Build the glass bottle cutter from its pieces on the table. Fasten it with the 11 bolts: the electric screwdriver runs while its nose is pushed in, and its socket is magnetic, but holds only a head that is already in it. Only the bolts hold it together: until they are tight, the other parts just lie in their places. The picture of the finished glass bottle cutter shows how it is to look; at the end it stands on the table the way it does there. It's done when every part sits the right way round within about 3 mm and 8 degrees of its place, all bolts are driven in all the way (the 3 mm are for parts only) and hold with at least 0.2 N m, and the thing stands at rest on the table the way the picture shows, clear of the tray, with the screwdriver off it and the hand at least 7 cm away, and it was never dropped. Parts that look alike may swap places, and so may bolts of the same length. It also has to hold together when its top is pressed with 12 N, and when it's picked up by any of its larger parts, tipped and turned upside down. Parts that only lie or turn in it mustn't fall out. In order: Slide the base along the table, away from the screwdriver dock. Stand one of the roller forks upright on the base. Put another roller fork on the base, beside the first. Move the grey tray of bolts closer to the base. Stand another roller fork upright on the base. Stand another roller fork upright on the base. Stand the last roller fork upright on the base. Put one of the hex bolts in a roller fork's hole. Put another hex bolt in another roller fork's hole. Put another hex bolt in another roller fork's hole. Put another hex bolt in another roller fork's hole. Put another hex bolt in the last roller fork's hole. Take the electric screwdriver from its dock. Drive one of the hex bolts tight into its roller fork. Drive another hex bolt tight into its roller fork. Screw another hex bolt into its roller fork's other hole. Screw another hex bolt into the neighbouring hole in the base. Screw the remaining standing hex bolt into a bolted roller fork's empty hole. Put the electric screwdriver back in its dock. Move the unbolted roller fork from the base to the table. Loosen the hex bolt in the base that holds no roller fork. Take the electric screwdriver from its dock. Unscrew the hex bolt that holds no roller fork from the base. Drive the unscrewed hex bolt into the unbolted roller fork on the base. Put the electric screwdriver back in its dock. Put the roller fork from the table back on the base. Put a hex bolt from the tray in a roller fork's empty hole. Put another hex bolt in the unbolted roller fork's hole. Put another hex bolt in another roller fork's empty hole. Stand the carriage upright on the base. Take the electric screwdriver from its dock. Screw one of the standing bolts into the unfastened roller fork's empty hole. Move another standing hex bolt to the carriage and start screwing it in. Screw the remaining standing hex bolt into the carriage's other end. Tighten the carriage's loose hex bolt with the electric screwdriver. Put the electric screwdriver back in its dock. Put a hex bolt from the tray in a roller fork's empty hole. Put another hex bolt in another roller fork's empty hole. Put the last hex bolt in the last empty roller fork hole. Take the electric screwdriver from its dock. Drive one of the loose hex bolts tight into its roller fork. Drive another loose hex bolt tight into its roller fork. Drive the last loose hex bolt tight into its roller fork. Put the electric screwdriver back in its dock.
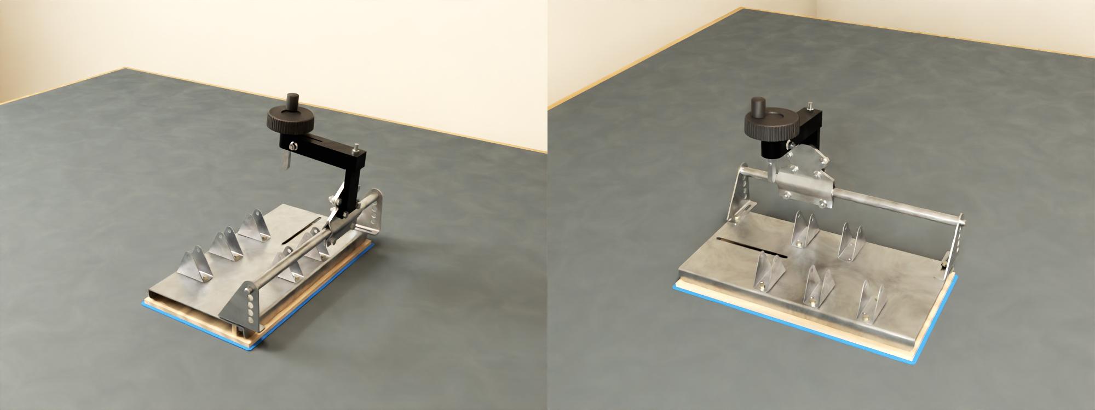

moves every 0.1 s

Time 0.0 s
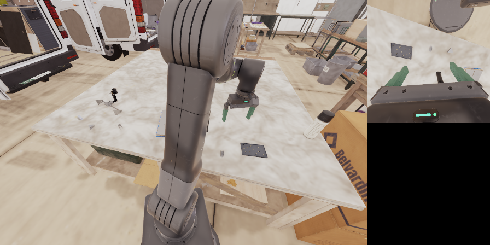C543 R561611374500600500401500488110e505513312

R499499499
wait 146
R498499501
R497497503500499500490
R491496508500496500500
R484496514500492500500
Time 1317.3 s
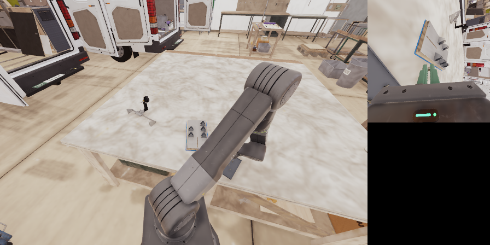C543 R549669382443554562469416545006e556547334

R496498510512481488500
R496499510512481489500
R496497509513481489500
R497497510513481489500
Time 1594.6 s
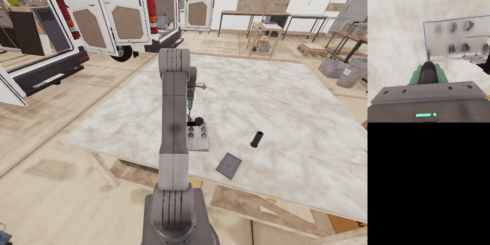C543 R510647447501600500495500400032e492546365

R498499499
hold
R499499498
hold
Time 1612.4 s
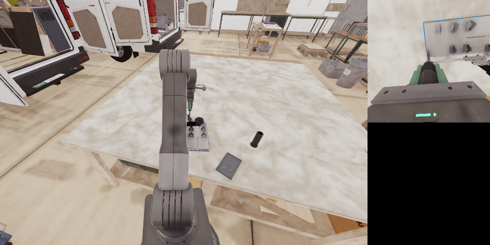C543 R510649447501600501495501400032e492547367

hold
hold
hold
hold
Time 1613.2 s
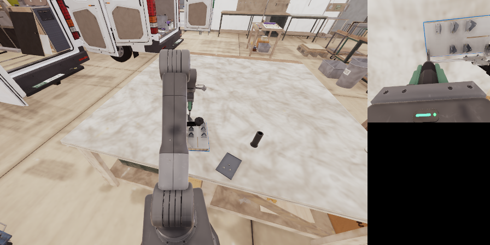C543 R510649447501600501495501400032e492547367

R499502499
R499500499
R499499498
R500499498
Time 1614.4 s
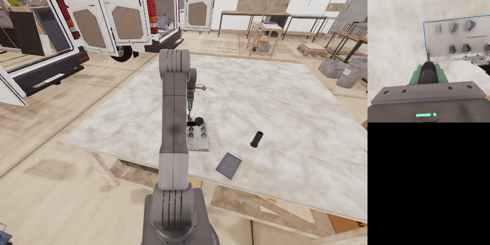C543 R510649447501600500495501400032e492546366

hold
hold
hold
hold
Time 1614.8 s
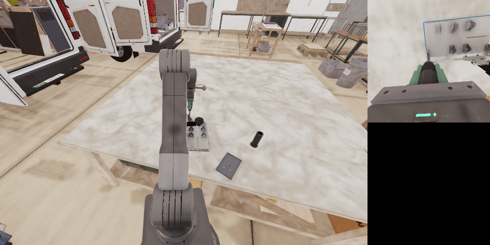C543 R510649447501600500495501400032e492546366

hold
hold
hold
hold
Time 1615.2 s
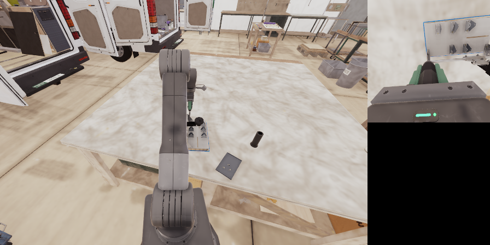C543 R510649447501600501495501400032e492546366

hold
hold
hold
hold
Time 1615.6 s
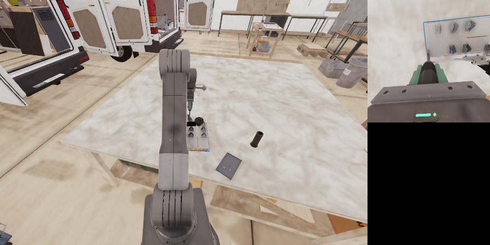C543 R510649447501600501495501400032e492546366

hold
hold
hold
hold
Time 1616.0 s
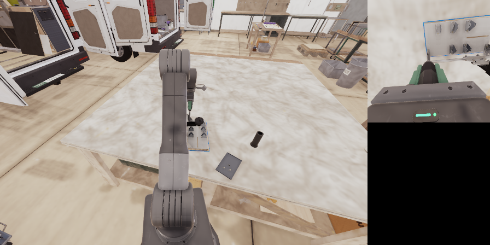C543 R510649447501600501495501400032e492546366

hold
hold
hold
hold
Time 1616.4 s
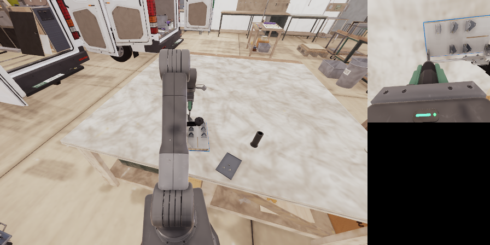C543 R510649447501600500495501400032e492546366

hold
hold
hold
hold
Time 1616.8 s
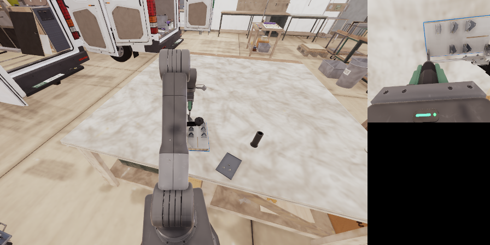C543 R510649447501600500495501400032e492546366

hold
hold
hold
hold
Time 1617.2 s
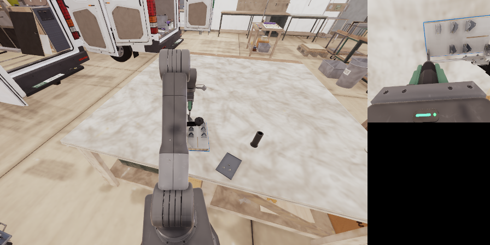C543 R510649447501600500495501400032e492546366

hold
hold
hold
hold
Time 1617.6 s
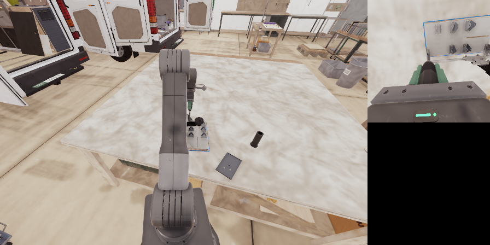C543 R510649447501600500495501400032e492546366

hold
hold
hold
hold
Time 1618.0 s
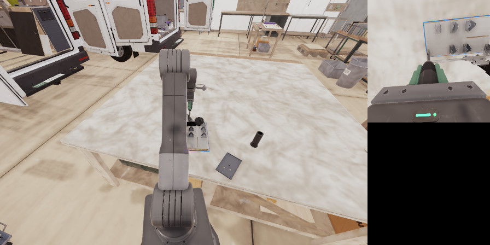C543 R510649447501600500495501400032e492546366

hold
hold
hold
hold
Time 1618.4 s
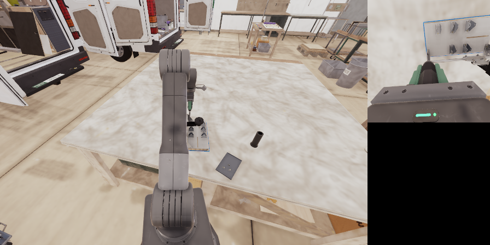C543 R510649447501600500495501400032e492546366

hold
hold
hold
R500499499
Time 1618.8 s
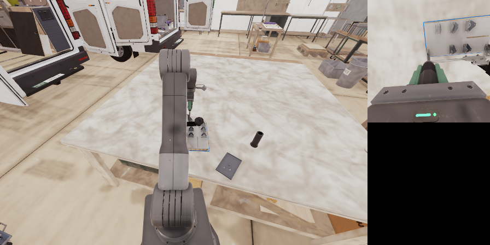C543 R510649447501600500495501400032e492546366

R499498499
R499497499
R499495499
R499492499
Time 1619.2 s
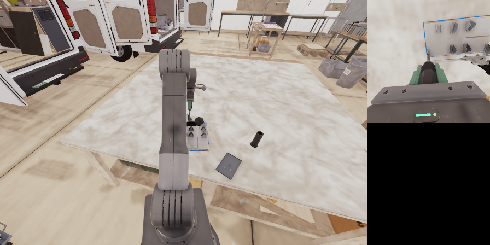C543 R510649446501600500495500400032e492546366

R499489499
R499489499
R500490499
R500488498
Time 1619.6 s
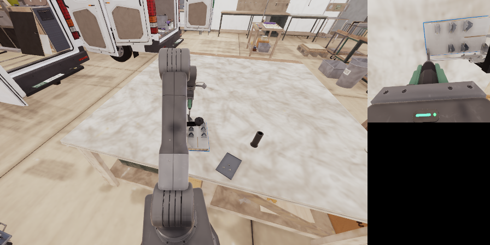C543 R510646446501600500495500400032e492545365

R500481496
R499472493
R500464489
R500459487
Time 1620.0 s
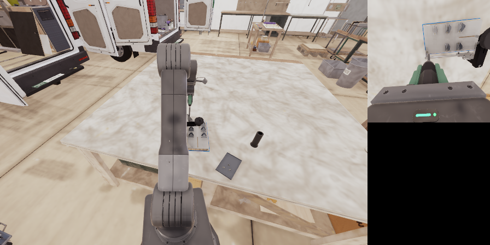C543 R510637445501600500495500400032e492540360

R501456487
R501456488
R500456488
R500455487
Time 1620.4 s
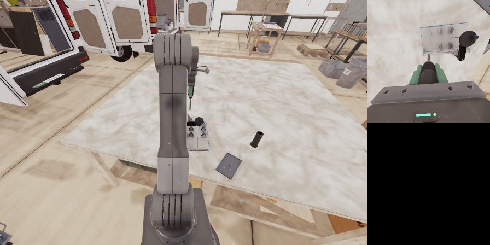C543 R510617439501600500495500400032e492533351

R499454486
R499455485
R499456485
R500457484
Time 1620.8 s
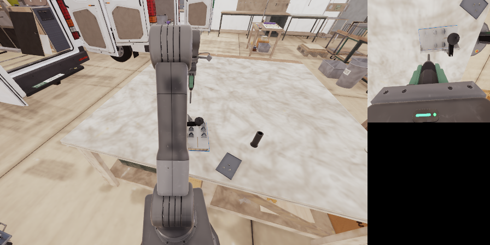C543 R510598433501600500495500400032e492527343

R501462481
R501470475
R501481468
R501489461
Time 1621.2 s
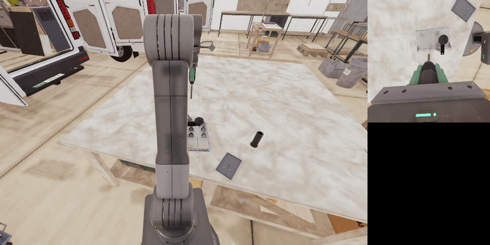C543 R510586423501600500495500400032e492521332

R500498458
R499504459
R499514466
R499522473
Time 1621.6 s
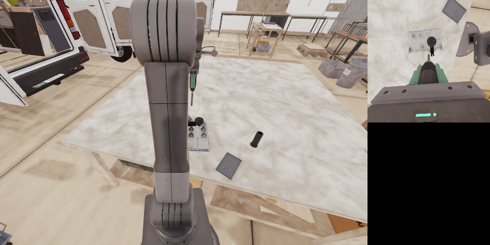C543 R510588407501600500495500400032e492515318

R500531479
R501536483
R502539485
R501540485
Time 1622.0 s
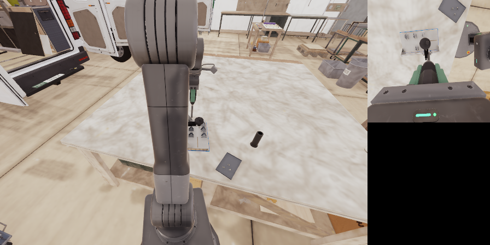C543 R511603400501600500495500400032e492514314

R500540485
R499540485
R499540485
R500541486
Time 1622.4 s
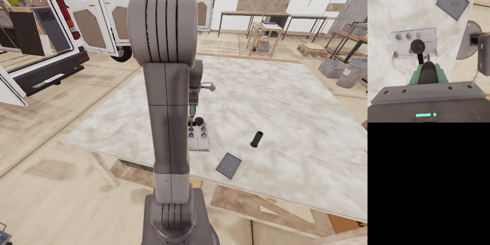C543 R511622394501600500495500400032e492515317

R500539486
R500537486
R499532486
R500526487
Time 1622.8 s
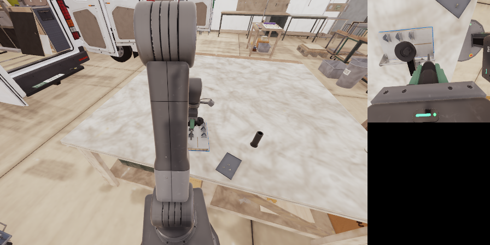C543 R511638388501600500495500400032e492517323

R500517490
R500509493
R499503496
hold
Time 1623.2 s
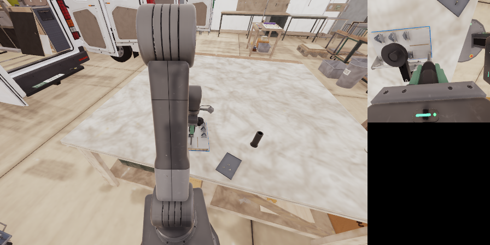C543 R511644385501600500495500400032e492518325

hold
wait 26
R500499499
R500502498
R501505497
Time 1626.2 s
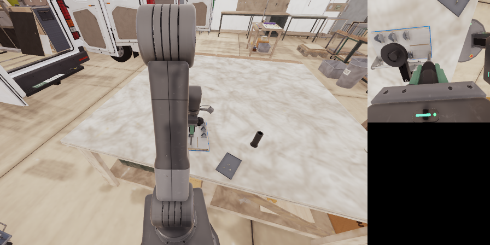C543 R510644385501600500495500400032e492518325

R501507497
R501508497
R500506498
R500503499
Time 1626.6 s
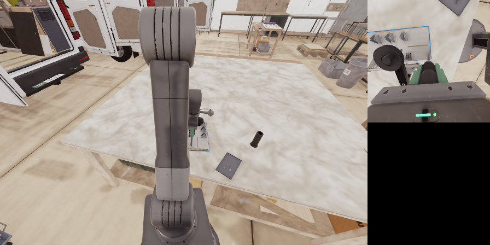C543 R511648384501600500495500400032e492519327

R499502500
R499503500
hold
R499503500
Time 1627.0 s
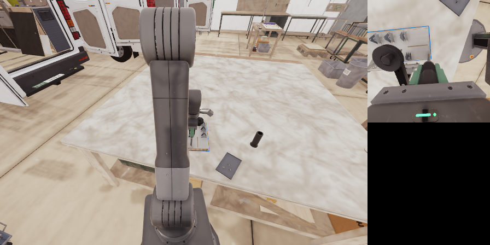C543 R511648385501600500495500400032e492519328

R499502499
hold
R500501498
hold
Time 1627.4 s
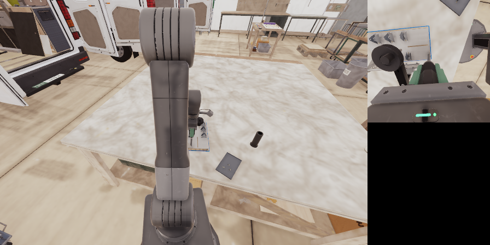C543 R511649385501600500495500400032e492519328

R501501500
hold
R500502501
R499502501
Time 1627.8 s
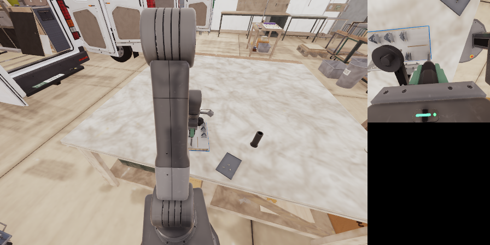C543 R511649385500600500495500400032e492519329

R499501500
hold
R500502499
R500503499
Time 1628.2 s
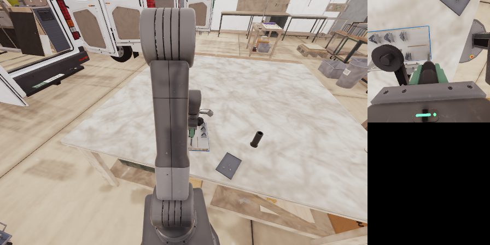C543 R511649385501600500495500400032e492519329

R500504499
hold
R500503500
hold
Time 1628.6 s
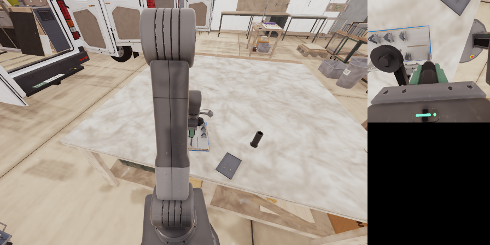C543 R511649385501600500495500400032e492519329

hold
hold
hold
hold
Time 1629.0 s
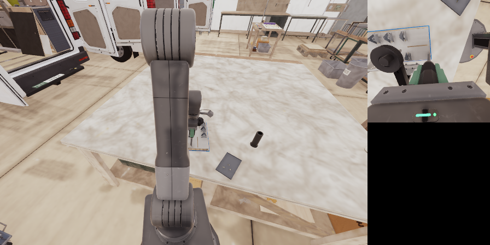C543 R511649385501600500495500400032e492519329

hold
hold
hold
R500503500
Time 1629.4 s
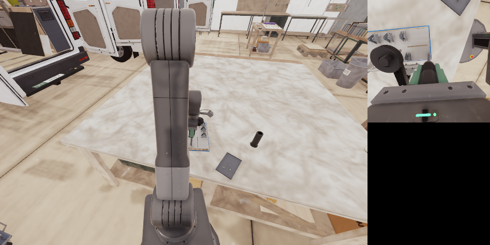C543 R511649385501600500495500400032e492519329

hold
hold
hold
R499503500
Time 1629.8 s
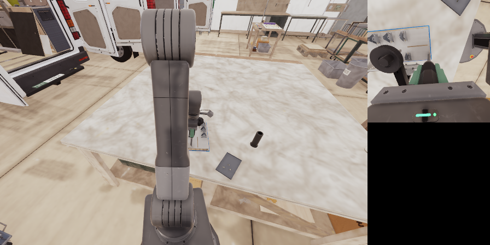C543 R511650385501600499495499400032e492519330

hold
hold
hold
hold
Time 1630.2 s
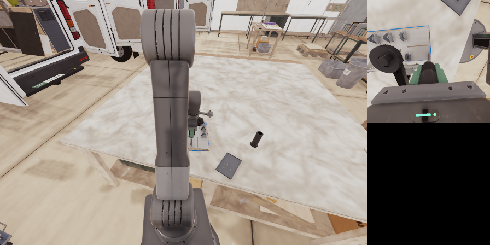C543 R511650385501600499495499400032e492519330

R500500500
R500498500
R500498500
hold
